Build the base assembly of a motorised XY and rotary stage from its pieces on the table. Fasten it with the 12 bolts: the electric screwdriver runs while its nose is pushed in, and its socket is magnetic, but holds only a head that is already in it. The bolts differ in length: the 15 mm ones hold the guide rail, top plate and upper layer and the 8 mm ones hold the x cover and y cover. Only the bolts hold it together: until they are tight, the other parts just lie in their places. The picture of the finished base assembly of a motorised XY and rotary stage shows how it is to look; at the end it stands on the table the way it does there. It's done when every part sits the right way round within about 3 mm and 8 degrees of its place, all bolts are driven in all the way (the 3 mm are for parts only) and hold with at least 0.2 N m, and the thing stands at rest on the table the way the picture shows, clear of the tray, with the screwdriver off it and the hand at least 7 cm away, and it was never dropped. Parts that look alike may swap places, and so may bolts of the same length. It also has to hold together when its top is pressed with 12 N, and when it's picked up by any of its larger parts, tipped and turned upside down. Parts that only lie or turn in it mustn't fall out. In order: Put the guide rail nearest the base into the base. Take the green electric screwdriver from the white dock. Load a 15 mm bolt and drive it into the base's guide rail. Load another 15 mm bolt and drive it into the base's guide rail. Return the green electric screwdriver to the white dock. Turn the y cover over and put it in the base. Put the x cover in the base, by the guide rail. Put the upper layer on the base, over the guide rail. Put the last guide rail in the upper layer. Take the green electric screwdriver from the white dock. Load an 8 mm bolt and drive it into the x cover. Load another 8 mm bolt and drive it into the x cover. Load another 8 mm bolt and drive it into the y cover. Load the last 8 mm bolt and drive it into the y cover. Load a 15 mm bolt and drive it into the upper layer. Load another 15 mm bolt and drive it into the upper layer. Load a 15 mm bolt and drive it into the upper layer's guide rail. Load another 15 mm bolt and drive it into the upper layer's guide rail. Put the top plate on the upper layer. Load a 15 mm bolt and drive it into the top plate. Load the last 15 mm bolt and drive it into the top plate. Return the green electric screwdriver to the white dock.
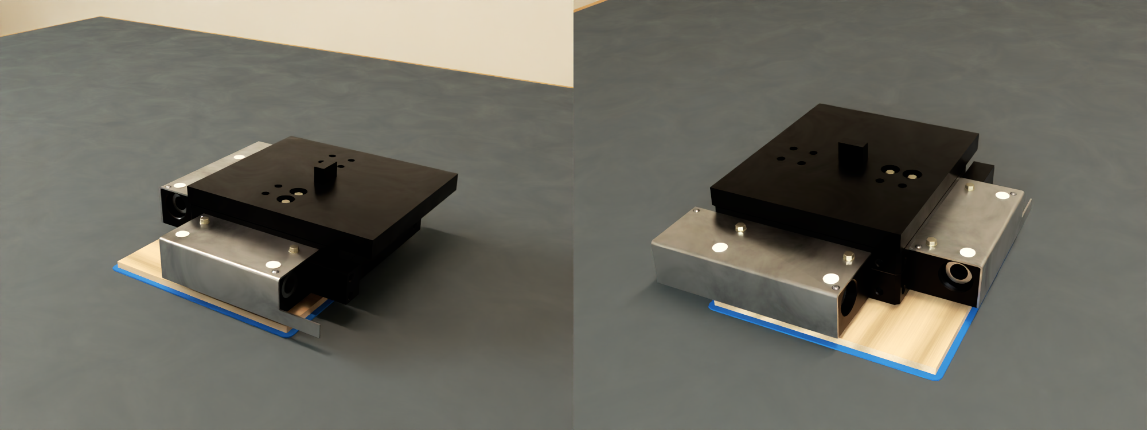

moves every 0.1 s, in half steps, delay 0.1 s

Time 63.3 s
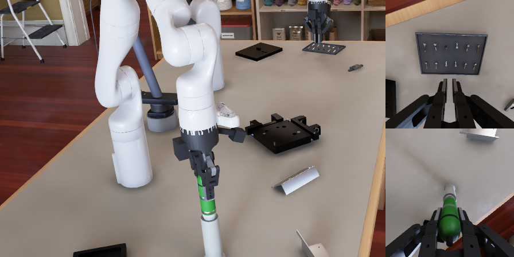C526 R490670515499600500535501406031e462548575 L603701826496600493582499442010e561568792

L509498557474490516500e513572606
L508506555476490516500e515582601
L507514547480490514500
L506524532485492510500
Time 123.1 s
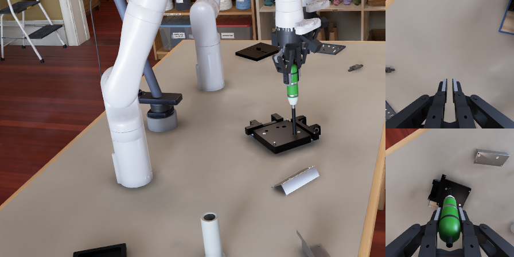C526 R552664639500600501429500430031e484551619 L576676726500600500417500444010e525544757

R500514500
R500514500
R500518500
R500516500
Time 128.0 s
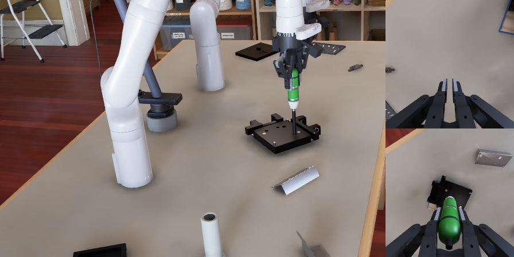C526 R553668639501600500429500430031e486551620 L576676726500600500417500444010e525544757

hold
hold
Re504504509
hold
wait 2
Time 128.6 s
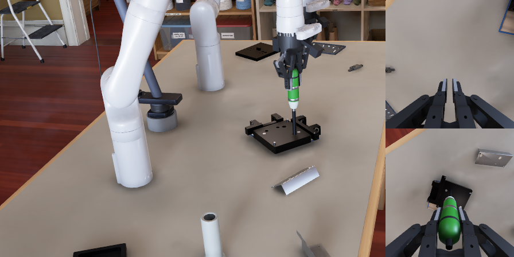C526 R553668639500600500429500430031e485551621 L576676726500600500417500444010e525544757

hold
hold
hold
hold
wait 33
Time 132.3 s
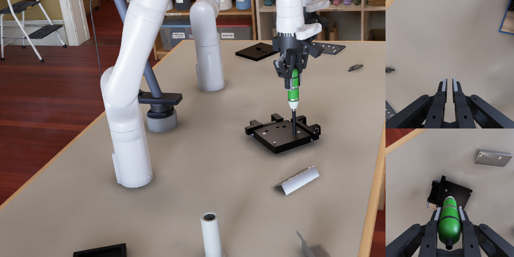C526 R553668639500600500429500430031e485551621 L576676726500600500417500444010e525544757

hold
hold
hold
hold
hold
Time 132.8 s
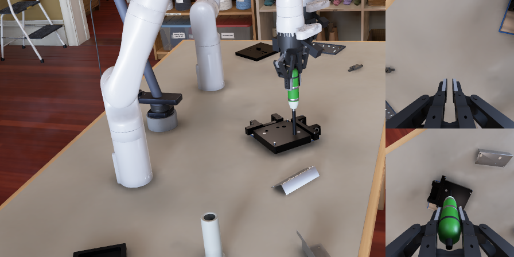C526 R553668639500600500429500430031e485551621 L576676726500600500417500444010e525544757

hold
hold
hold
hold
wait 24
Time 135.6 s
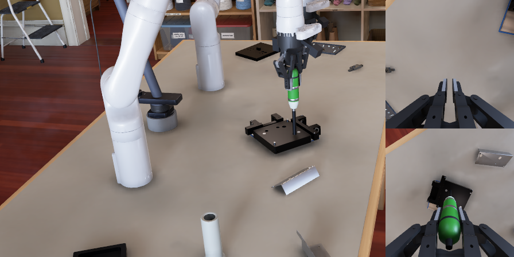C526 R553668639500600500429500430031e485551621 L576676726500600500417500444010e525544757

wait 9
R496514501
R496504501
R497492503
R496474501
R493458498503498501500
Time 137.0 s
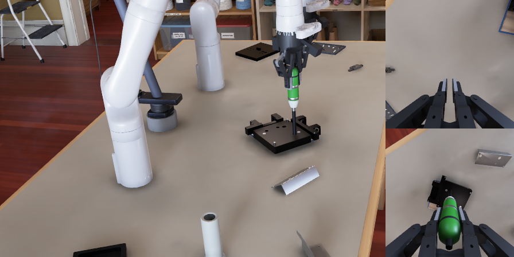C526 R553667639501600500428500430031e485551621 L576676726500600500417500444010e525544757

R490434485503494501500
R485434467501490502500
R475442445500484500500
R464450428500478500500
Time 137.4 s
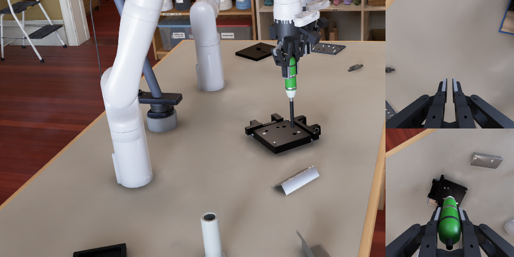C526 R550655635500600501432501426031e477547616 L576676726500600500417500444010e525544757

R456462412498476501500
R450470403500476500500
R448478402501476502500
R450482401501476502500
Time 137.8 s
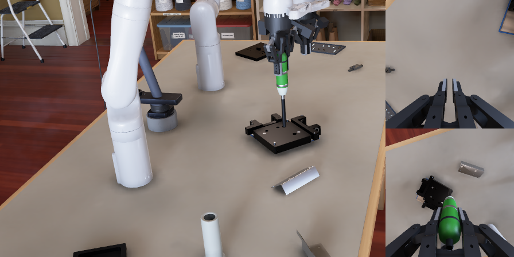C526 R541648616500600501446501416031e465543609 L576676726500600500417500444010e525544757

R454482406498476501500 L500498500
R456480406498476501500
R456480408500476500500e459492477
R453480404500476500500e461494470
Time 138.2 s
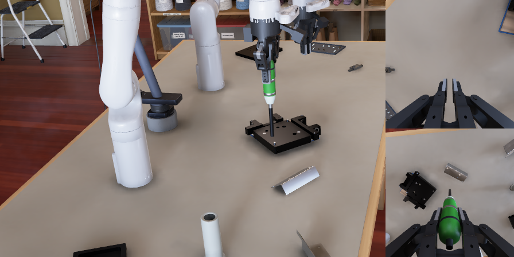C526 R532645599500600501460501408031e458541606 L576675726500600500417500444010e525544757

R450478403500476500500
R450478403498476501500e464496477
R450480403500476500500
R450480401500474500500e471500475
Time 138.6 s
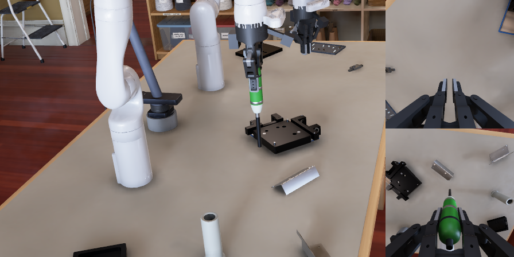C526 R521640578500600501479501402031e449540600 L576675726500600500417500444010e525544757

R447478394500474500500
R449480395499474503500e480502465
R446480392499474503500e480504458
R448480398500474500500
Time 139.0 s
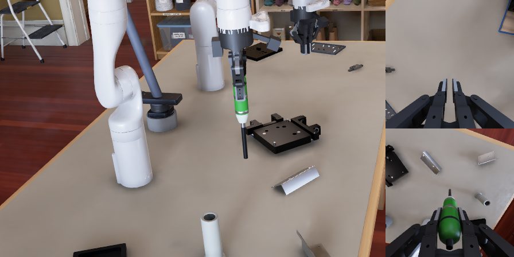C526 R512637560500600500494500400031e445540596 L576675726500600500417500444010e525544757

R447478400500476500500
R451480405500476500500
R452480401500476500500e494508455
R452490401500476500500
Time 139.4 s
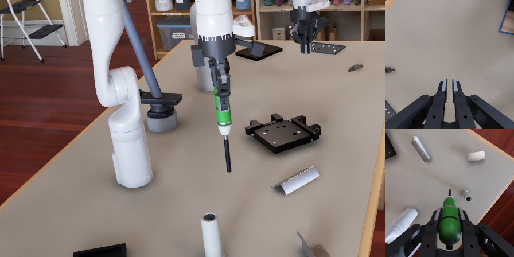C526 R500632537500600500515500401031e443541587 L576675726500600500417500444010e525544757

R454500408501476502500
R465520425499480503500
R474538442498484501500
R487554466500490500500
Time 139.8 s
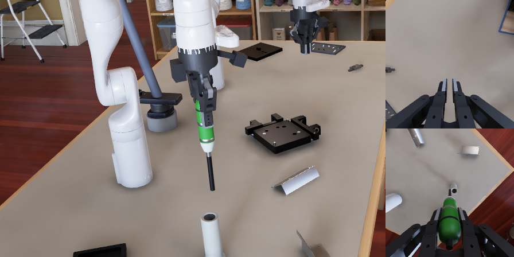C526 R492633520499600501529501404031e442543579 L576675726500600500417500444010e525544757

R493556481500496500500
R500560496
R500558500
R501560502
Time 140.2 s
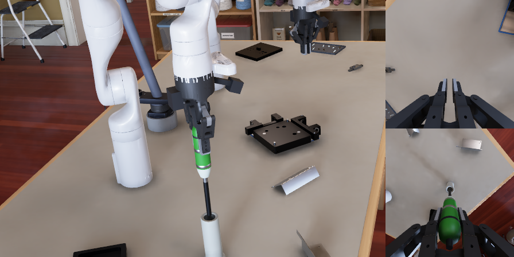C526 R490646515499600501534501406031e443546573 L576675726500600500417500444010e525544757

R500558500
R500556500
R498554501
R498546501
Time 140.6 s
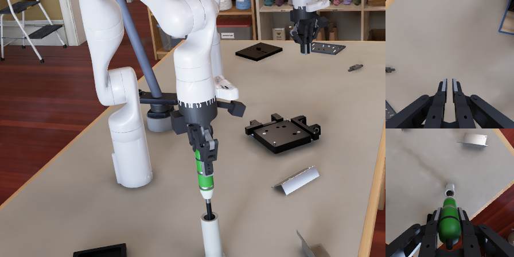C526 R490657515499600501534501406031e444547570 L576675726500600500417500444010e525544757

R500534500
R500518500
R500508500
hold
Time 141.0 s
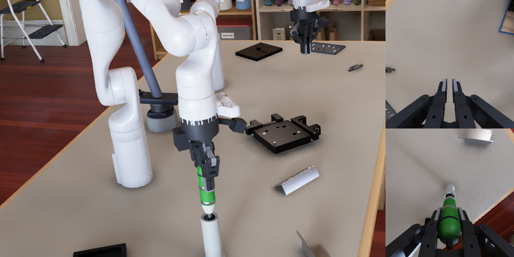C526 R490665515499600501534501406031e445548567 L576675726500600500417500444010e525544757

hold
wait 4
R498502501
R494508500
R492512501
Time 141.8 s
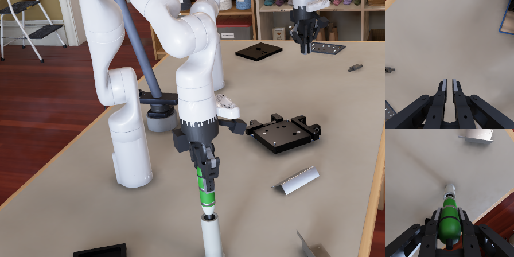C526 R490666515499600501534501406031e445548567 L576675726500600500417500444010e525544757

R496514500
R500512500
R500512500
R500508500
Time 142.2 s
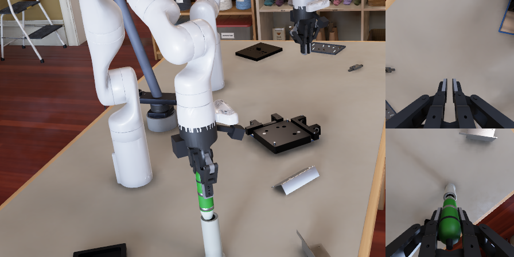C526 R489669515499600501534501406031e445549565 L576675726500600500417500444010e525544757

R500510500
R500512500
hold
hold
hold
hold
R500510500
R500508500
hold
R500506500
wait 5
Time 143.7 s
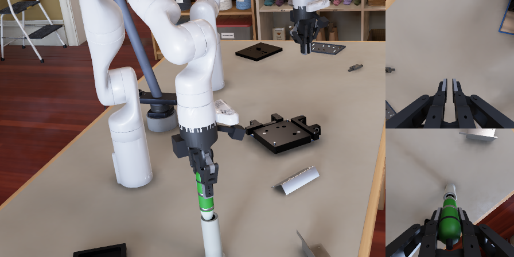C526 R489669515499600501534501406031e445549565 L576675726500600500417500444010e525544757

R500506500499498498519
hold
hold
hold
hold
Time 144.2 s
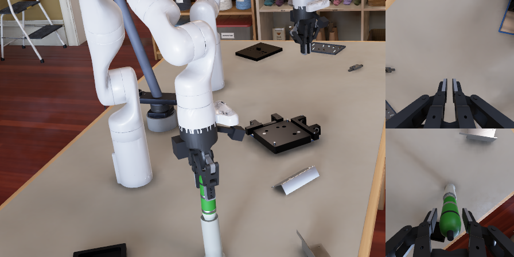C526 R489670515499600501535501406050e445549565 L576675726500600500417500444010e525544757

hold
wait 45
R500498500
R500492500
R500480500
